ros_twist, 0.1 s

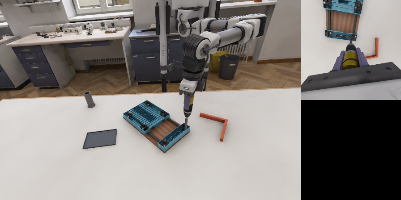R 760 -66 188, -6 -4 -100, -91 42 4, 33. Base. Camera 1264 -155 573, -81 -9 -58, -5 100 -8

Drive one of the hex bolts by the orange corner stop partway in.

twist: {linear: {x: -0.006, y: 0.004, z: -0.004}, angular: {x: 0.00, y: 0.00, z: 0.00}}
gripper: {position: 0.024}
cmd_vel: {linear: {x: 0.000, y: 0.000}, angular: {z: 0.00}}
